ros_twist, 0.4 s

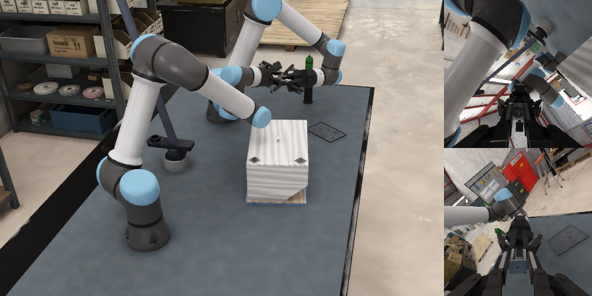R 351 280 280, 47 81 -35, 49 -56 -66, 30. L 362 323 250, -64 -74 22, 47 -60 -65, 16. Camera 736 -1582 1143, -28 80 -53, 95 29 -6

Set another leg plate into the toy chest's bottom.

right_twist: {linear: {x: 0.000, y: 0.000, z: 0.000}, angular: {x: 0.00, y: 0.00, z: 0.00}}
right_gripper: {position: 0.045}
left_twist: {linear: {x: 0.000, y: 0.000, z: 0.000}, angular: {x: 0.00, y: 0.00, z: 0.00}}
left_gripper: {position: 0.009}
